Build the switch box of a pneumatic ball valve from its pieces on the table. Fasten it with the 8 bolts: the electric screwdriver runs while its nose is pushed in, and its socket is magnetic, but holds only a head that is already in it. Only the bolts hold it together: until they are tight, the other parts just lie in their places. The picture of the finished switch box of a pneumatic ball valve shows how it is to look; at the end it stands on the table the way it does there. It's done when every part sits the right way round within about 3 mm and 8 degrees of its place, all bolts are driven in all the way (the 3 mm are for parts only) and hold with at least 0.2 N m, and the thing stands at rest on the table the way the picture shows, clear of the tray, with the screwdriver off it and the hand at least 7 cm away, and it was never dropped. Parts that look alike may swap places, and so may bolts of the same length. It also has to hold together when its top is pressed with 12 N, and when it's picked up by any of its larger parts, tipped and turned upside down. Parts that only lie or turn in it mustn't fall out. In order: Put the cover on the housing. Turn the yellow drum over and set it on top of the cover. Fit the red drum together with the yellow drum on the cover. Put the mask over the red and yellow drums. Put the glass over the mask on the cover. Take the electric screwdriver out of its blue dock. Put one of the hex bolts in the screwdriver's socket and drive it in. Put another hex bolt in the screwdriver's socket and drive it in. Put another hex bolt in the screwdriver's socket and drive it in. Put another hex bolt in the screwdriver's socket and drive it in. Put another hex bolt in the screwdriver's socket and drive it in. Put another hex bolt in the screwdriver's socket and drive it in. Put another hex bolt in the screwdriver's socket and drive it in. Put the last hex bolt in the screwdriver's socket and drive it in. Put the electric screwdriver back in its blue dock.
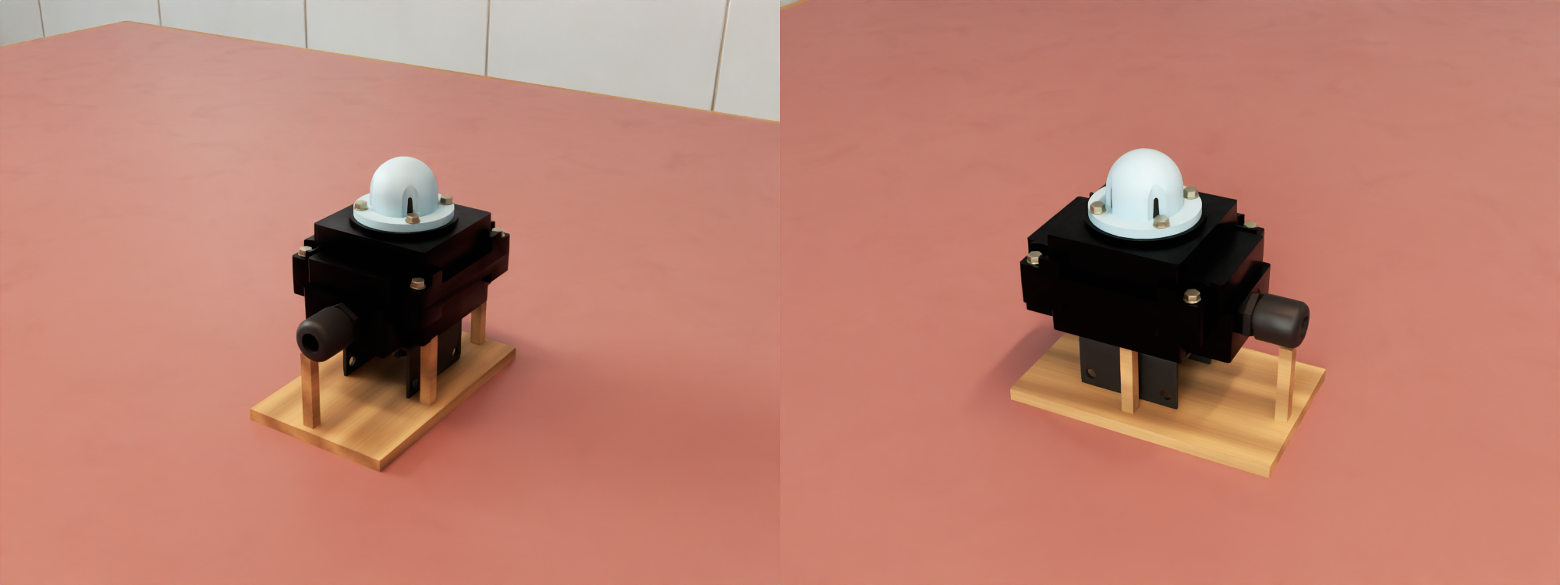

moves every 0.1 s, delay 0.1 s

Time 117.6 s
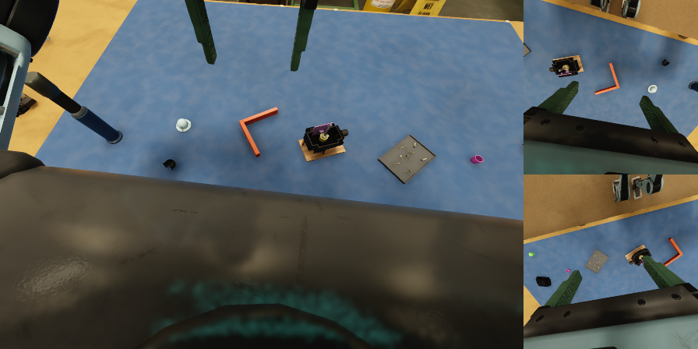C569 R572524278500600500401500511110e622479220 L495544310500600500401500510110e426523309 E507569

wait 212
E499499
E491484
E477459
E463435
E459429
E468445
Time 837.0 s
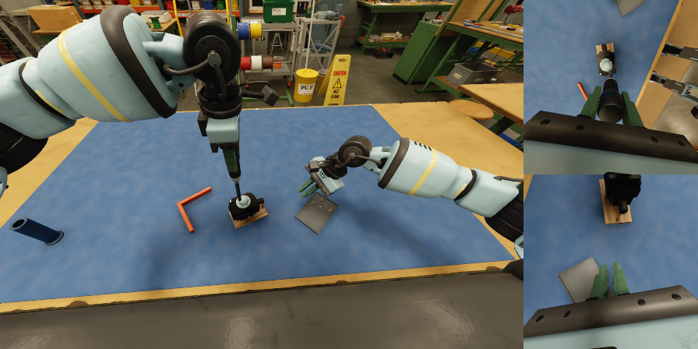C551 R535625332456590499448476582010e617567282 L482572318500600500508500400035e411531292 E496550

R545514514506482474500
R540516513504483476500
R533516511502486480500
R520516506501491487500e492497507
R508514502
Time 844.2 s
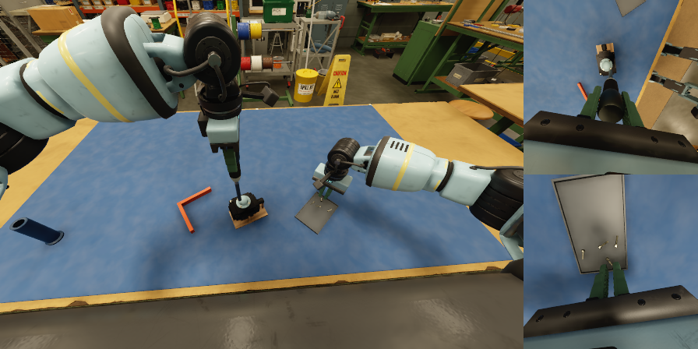C551 R557641339500600500419500559010e611565288 L482573318500600500508500400035e411531292 E496550

R500507500
R500506500
R500504500
hold
R499501499500500500490
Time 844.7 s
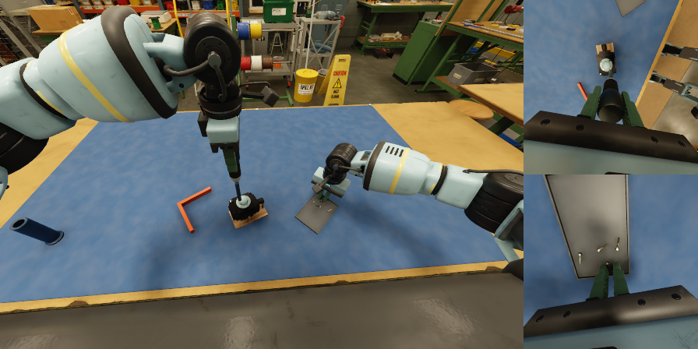C551 R557644339500600500419500559010e610567288 L482573318500600500508500400035e411531292 E496550

hold
hold
R500501500
hold
hold
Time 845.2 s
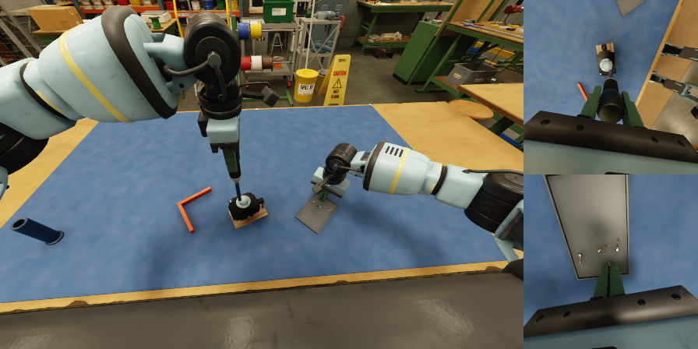C551 R557644339500600500419500559002e610567288 L482573318500600500508500400035e411531292 E496550

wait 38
R500497500 L503496501
R500491500 L507493502
R496483499499502504500 L517489504
R491479497498505509500 L526488506
R482479495495508516500 L536487509
R474482492492511523500 L541488511
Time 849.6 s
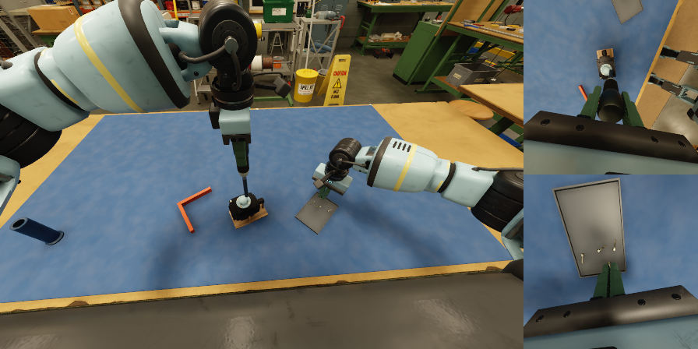C551 R555638339494600499421496562002e612565287 L489569320500600500508500400035e418529294 E496550

R471484492490513526500 L539493510
R470484491489514527500 L533499508
R469484491488513527500 L519504505
R470485491487512526500 L506508502
R469485491486511525500
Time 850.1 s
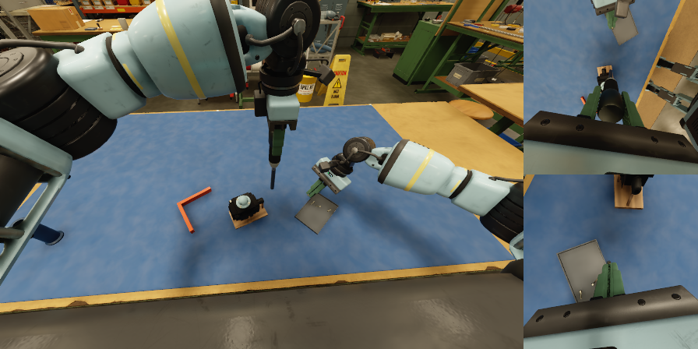C551 R539629334448585488445478580002e616569282 L507567324500600500508500400035e437527296 E496550

R470485491485510525500 L499502500
R470484491484508526500
R471484491483508525500
R471484490482506524500
R470485490482505524500e486524495
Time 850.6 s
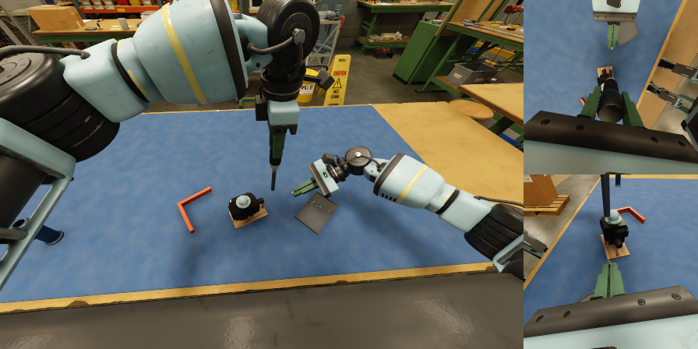C551 R523620329414547481470484594002e614580278 L507568325500600500508500400035e436528296 E496550

R471488492485503520500
R473492493488502515500
R479496494494501508500
R486498496498501503500 L500499500
R493499498
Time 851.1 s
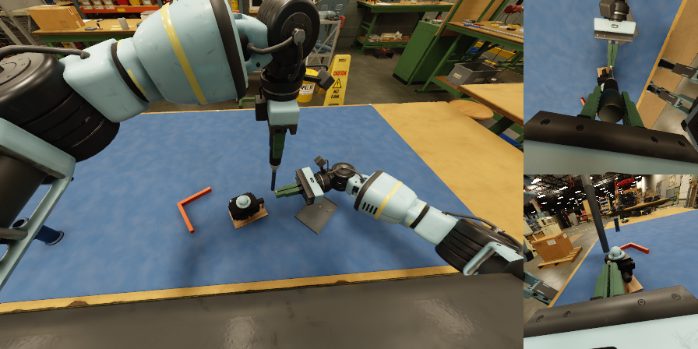C551 R509615325403512478478500598002e606591276 L507568325500600500508500400035e437528296 E496550

hold
hold
hold
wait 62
L500502500
L500504500
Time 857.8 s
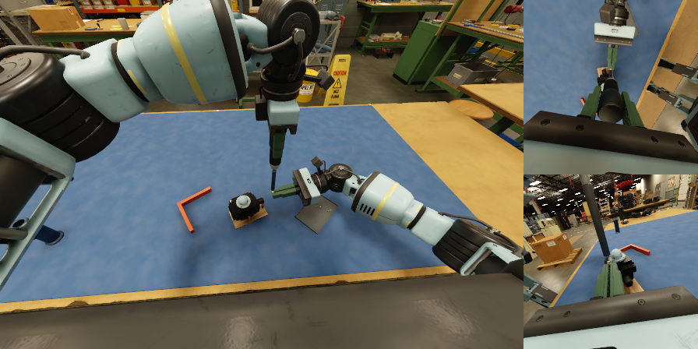C551 R507614325403512479479500598002e606591276 L507568325500600500508500400035e437528296 E496550

R500499500 L500505500
L500505500
L500505500
L500503500
L500502500
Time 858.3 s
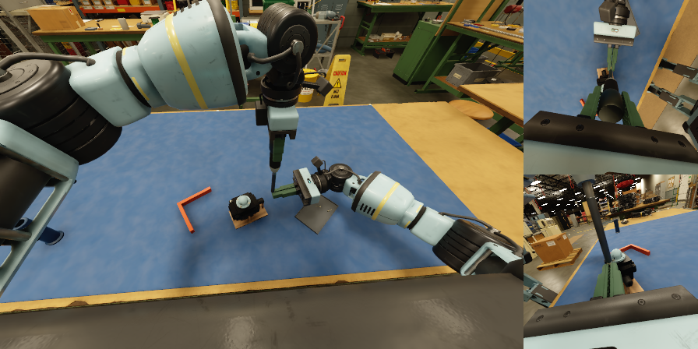C551 R507614324403512479479500598002e606591276 L507571325500600500508500400035e436529296 E496550

L500502500
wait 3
L499502500
hold
L499502499
L500502499
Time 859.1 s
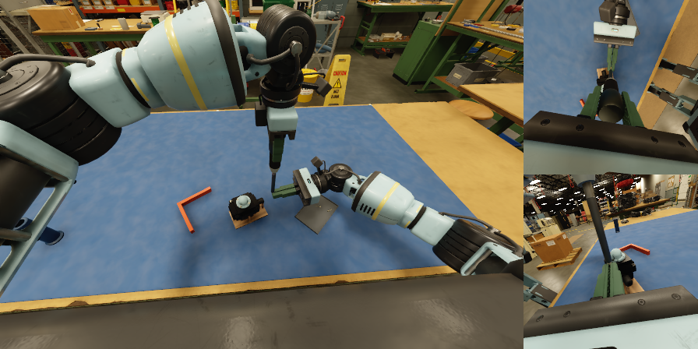C551 R507615325403512479479500598002e606591276 L507572325501600500508500400035e436529296 E496550

hold
L501502500
L500503500
L500506500
L500508500
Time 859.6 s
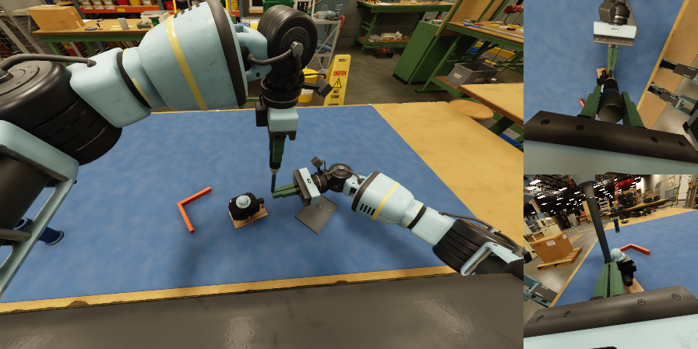C551 R507615325403512479479500598002e606591276 L507572325500600500508500400035e436529296 E496550

L500508500
L501507500
hold
L501505500
hold
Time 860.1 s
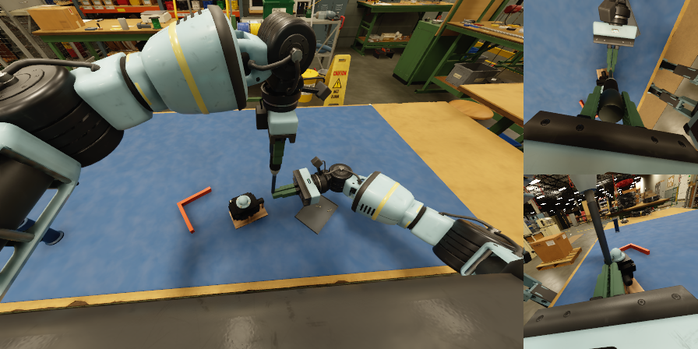C551 R507615325403512479479500598002e606591276 L507573325501600500508500400035e436530296 E496550

L501503500
L500500500
L500498500
L500499500
hold
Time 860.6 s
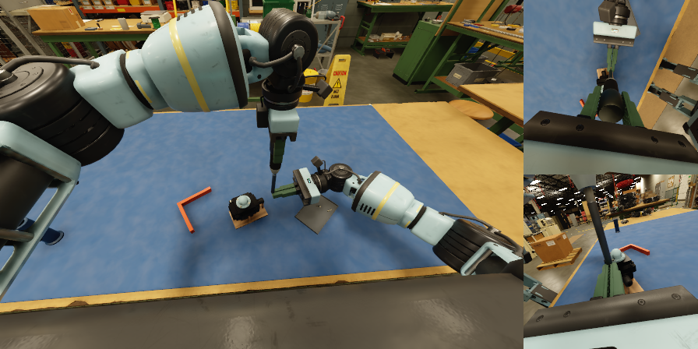C551 R507614325403512479479500598002e606591276 L507572325500600500508500400035e437530296 E496550

hold
hold
hold
hold
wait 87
R500499500500500501514
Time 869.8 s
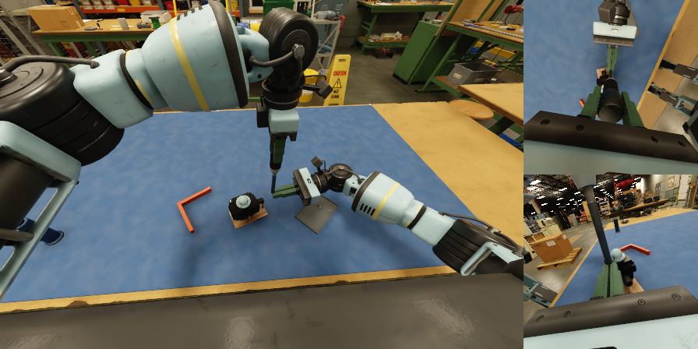C551 R507614325403512479479500598002e606591276 L507572325500600500508500400035e437530296 E496550

R500499500500500501510
hold
R500502499
hold
hold
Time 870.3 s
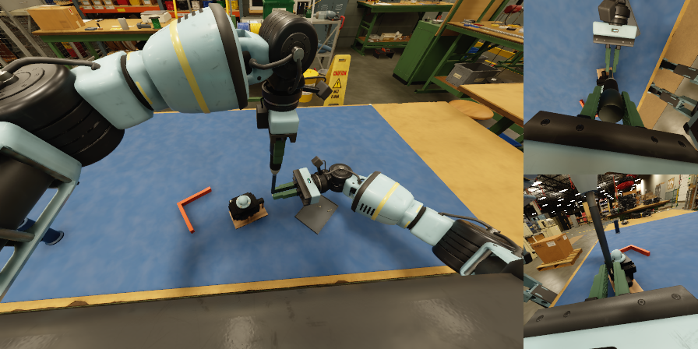C551 R507614324403511479479500598012e605592276 L508573325500600500508500400035e437530296 E496550

hold
L499498500
R500500500 L498497500
L496496499
R500500500500500499488 L493494498
R501500499 L478493501
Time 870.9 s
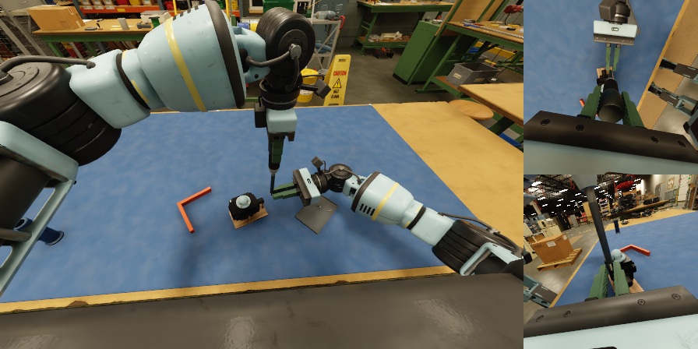C551 R507614324403511479479500598010e605592276 L506572324500600500508500400035e436530296 E496550

R501499498500502497500 L460494505
R492503494501508492500 L453500507
R480507489502513487500 L457507508
R475509488502512488500 L474510505
R476507492501508492500 L490510502
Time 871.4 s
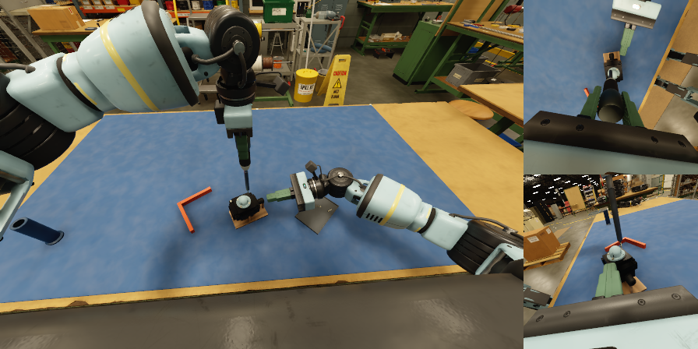C551 R502616321404525492491500600000e610589275 L486573328501600500509500400035e419531294 E496550

R479507496500504496500 L499508501
R484506499500502498500 L501505501
R489504500 L501502500
R493502500
R497503499
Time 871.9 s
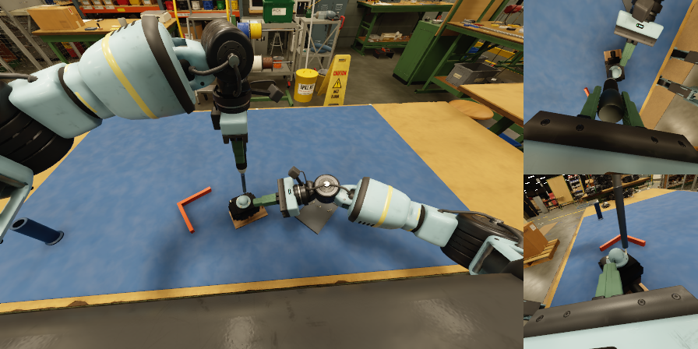C551 R492619320405531497497500600000e607588278 L485576328500600500508500400035e417533294 E496550

R499504500
R500505500
R500505500
R500505499
R500506499
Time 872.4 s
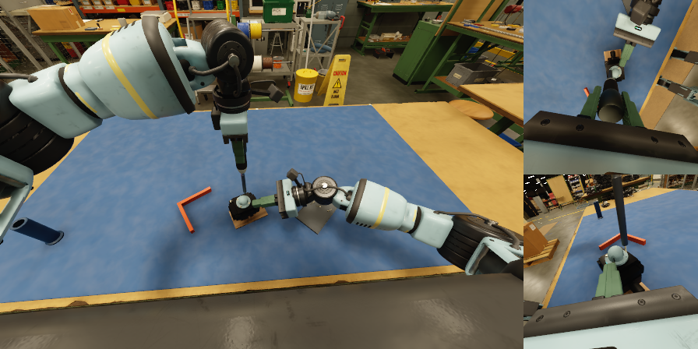C551 R492621320405531498498500600000e606589278 L485576328500600500508500400035e417533294 E496550

hold
hold
hold
hold
hold
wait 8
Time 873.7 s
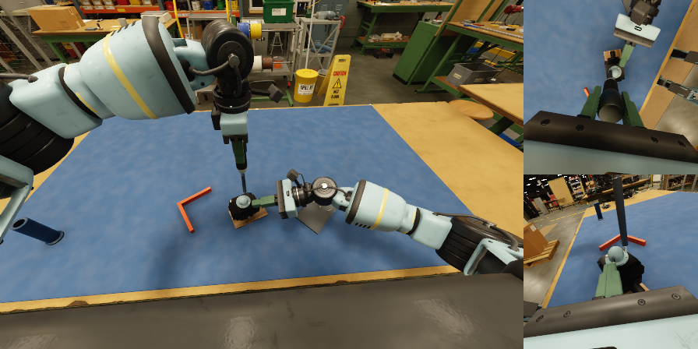C550 R492621320405530498497500600000e606590277 L485576328500600500508500400035e417533294 E496550

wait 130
L500500500
L500501500
L500502500
hold
L500501501
L500501501
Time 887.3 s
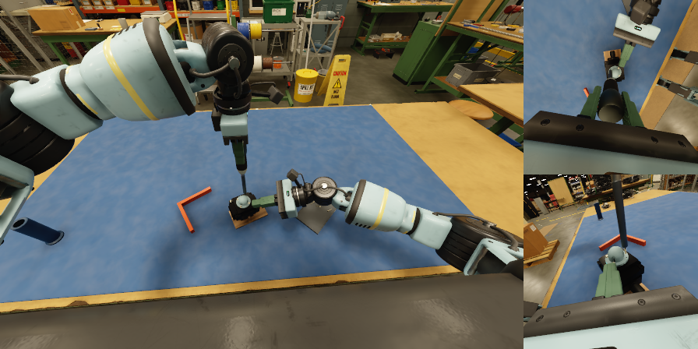C550 R492621320405530498497500600000e606590277 L485576328500600500508500400035e417534294 E496550

L500502500
hold
L500501501
L500501501
hold
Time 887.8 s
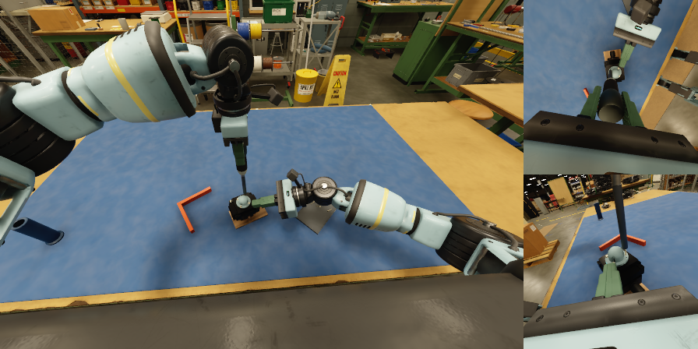C550 R492621320405530498497500600000e606590278 L485577328500600500508500400035e417534294 E496550

L500501500
L501501500
L501501500
L500501501
L500501501
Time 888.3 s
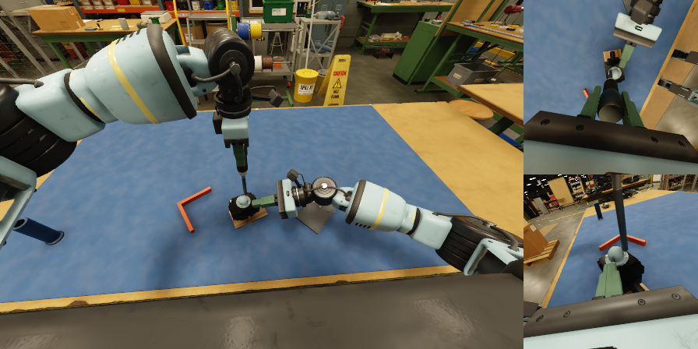C550 R492621320405530498497500600000e606590277 L486578328500600500508500400035e417535294 E496550

L500501500
L500501500
L500501500
L500501501
L500501501
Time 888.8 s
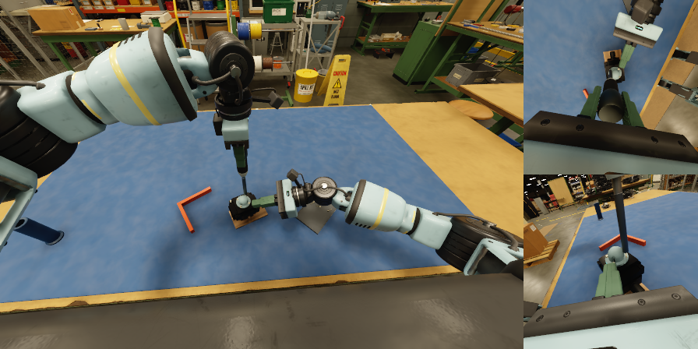C550 R492621320405530498497500600000e606590277 L486579328500600500508500400035e417535294 E496550

L500501500
L500501500
hold
hold
hold
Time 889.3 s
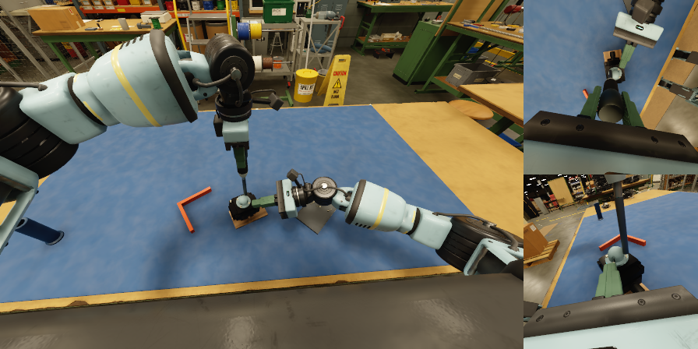C550 R492621320405530498497500600000e606590277 L486580328500600500508500400035e417535294 E496550

hold
Le501513501
hold
hold
hold
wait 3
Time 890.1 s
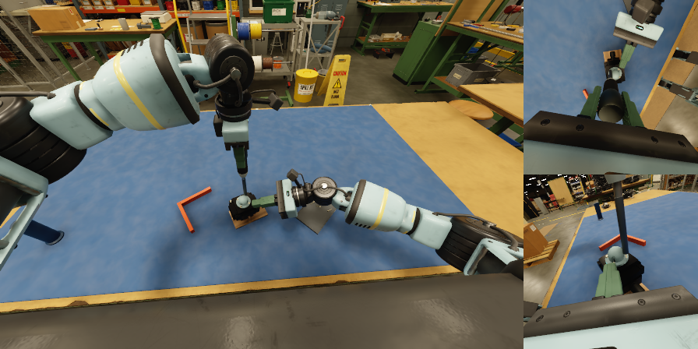C550 R492621320405530498497500600000e606590278 L486580328500600500508500400035e417539295 E496550

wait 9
L500501500
L500503500
L500504500
L500503501
L500504501
hold
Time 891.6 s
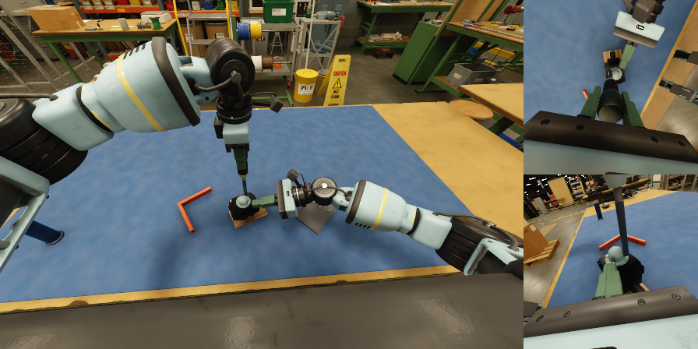C550 R492621320405530498498500600000e606590278 L486581328500600500508500400035e417539295 E496550

L500504500
L500505500
hold
hold
L500505501
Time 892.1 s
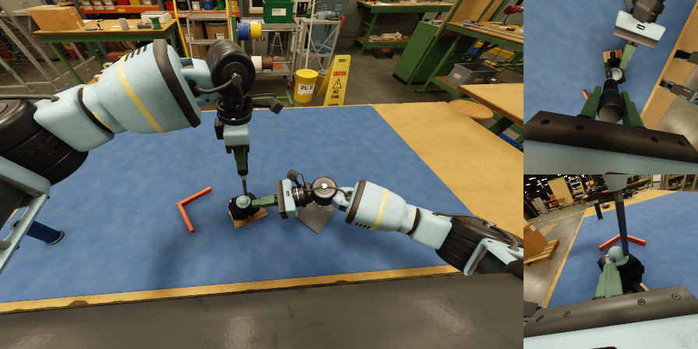C550 R492621320405530498498500600000e606590278 L486582328500600501508501400035e417540295 E496550

hold
hold
L500505500
hold
L500505501
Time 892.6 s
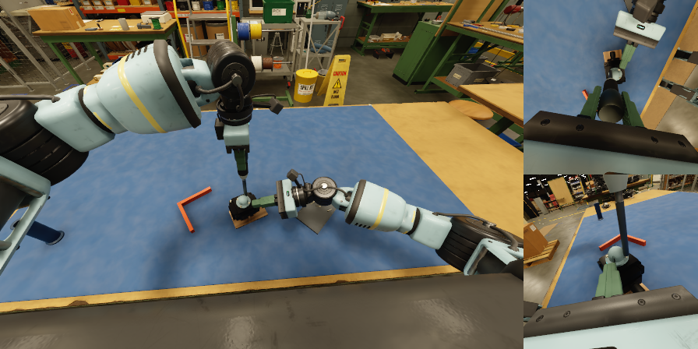C550 R492621320405530498498500600000e606590278 L486582328500600501508501400035e417540295 E496550

L500505501
hold
L500506500
hold
hold
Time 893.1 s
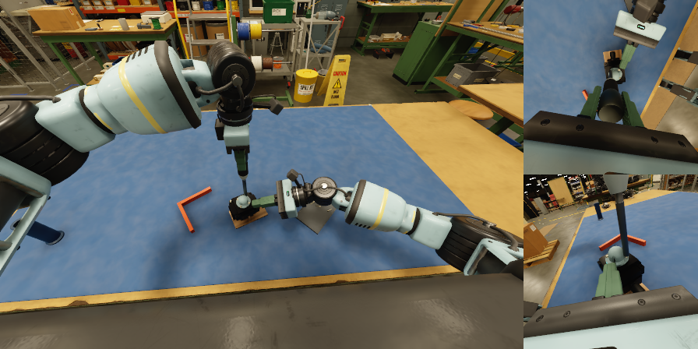C550 R492621320405530498498500600000e606590278 L486582328500600501508501400035e417540295 E496550

hold
hold
hold
L500506501
hold
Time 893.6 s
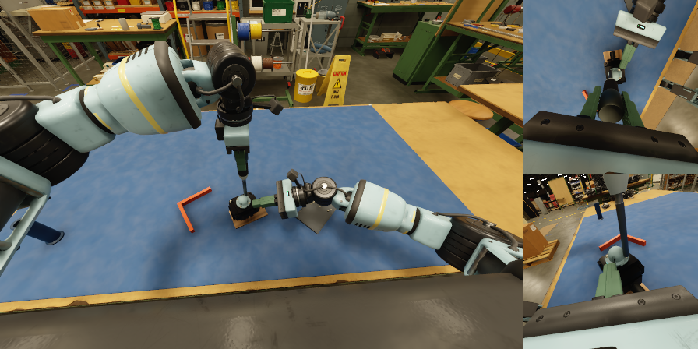C550 R492621320405530498498500600000e606590278 L486582328500600501508501400035e417540295 E496550

hold
hold
hold
hold
L500506500
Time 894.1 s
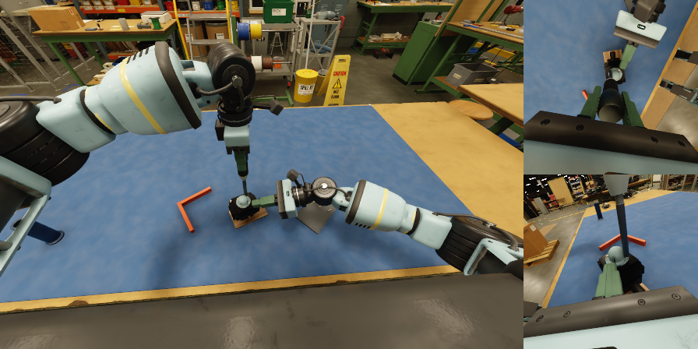C550 R492621320405530498498500600000e606590278 L486583328500600500508500400035e417540295 E496550

hold
hold
hold
hold
L500506501
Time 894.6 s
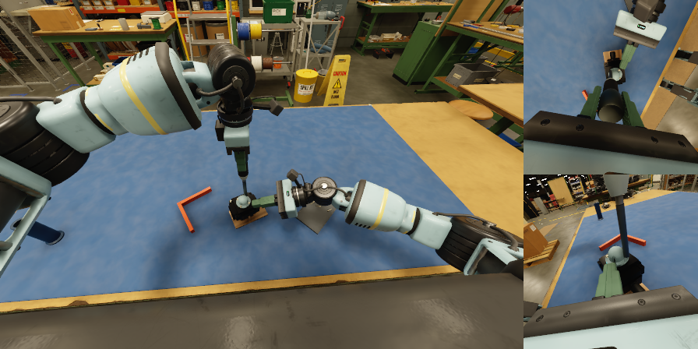C550 R492621320405530498498500600000e606590278 L486583328500600501508501400035e417540295 E496550

hold
hold
hold
hold
L500506500
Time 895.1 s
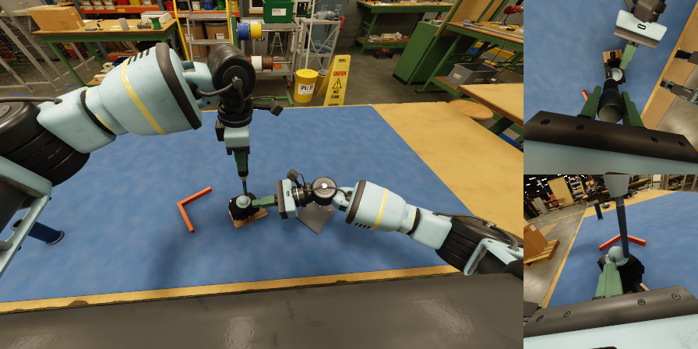C550 R492621320405530498498500600000e606590278 L486583328500600500508500400035e417540295 E496550

hold
hold
L500506501
hold
hold
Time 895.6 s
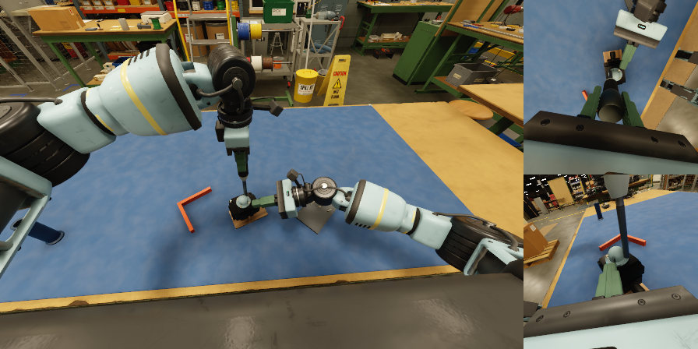C550 R492621320405530498498500600000e606590278 L486583328500600500508500400035e417541295 E496550

hold
hold
L500506500
hold
hold
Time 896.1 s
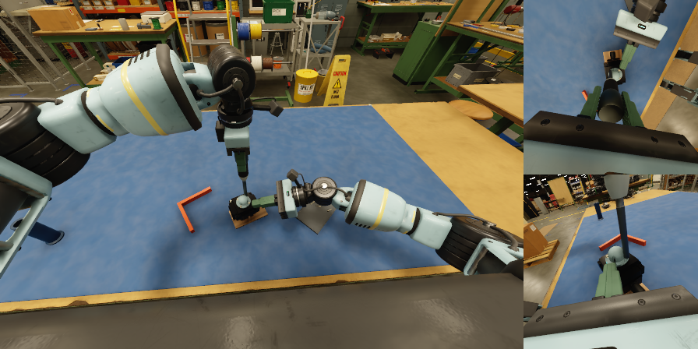C550 R492621320405530498497500600000e606590278 L486584328500600501508501400035e417541295 E496550

hold
hold
hold
hold
Le501518500
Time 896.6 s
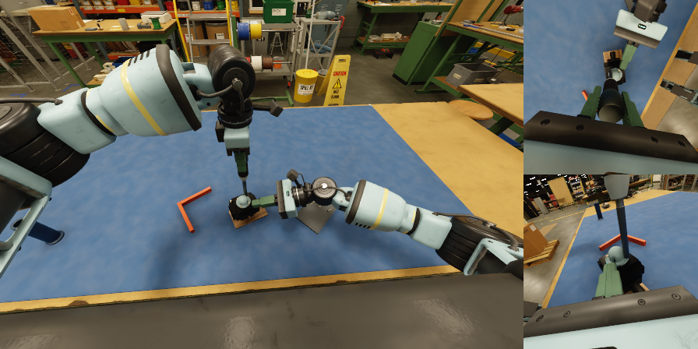C550 R492621320405530498497500600000e606590278 L486584328500600500508500400035e417541295 E496550

hold
L500506501
hold
hold
hold
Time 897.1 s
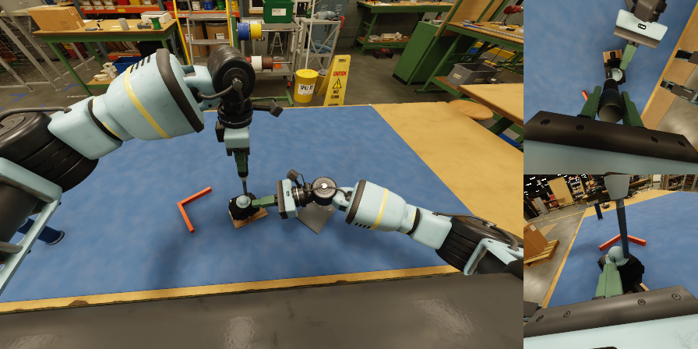C550 R492621320405530498497500600000e606590278 L486584328500600500508500400035e418545295 E496550

hold
hold
hold
hold
hold
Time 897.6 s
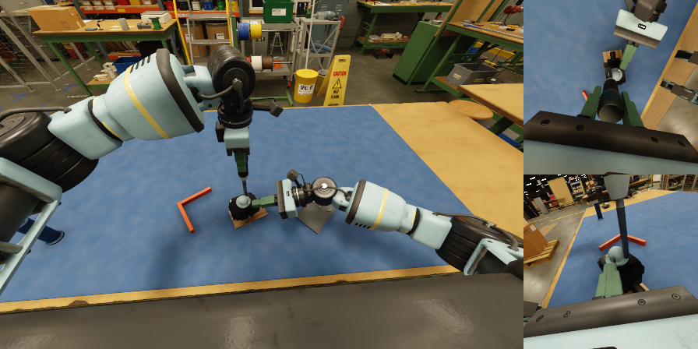C550 R492621320405530498497500600000e606590278 L486584328500600500508500400035e418544295 E496550

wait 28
L500504501e498497500
L500501501
L500497500e498491499
R501504500 L500492500
R502499500 L500488500
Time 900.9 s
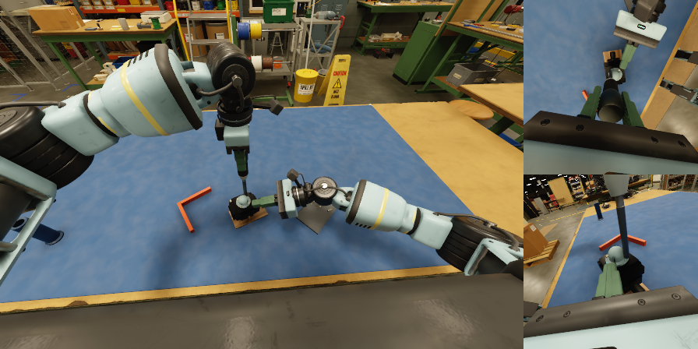C550 R492621320405530498497500600000e606590278 L486582328500600500508500400035e417542295 E496550

R506494501496501497514 L500483500
R513491502490503495510e513477508 L500480500e501484499
R518493503483507491500 L501482500e500480499
R521498503477510488500 L501488500
R522502503473512487500 L500493500e500490498
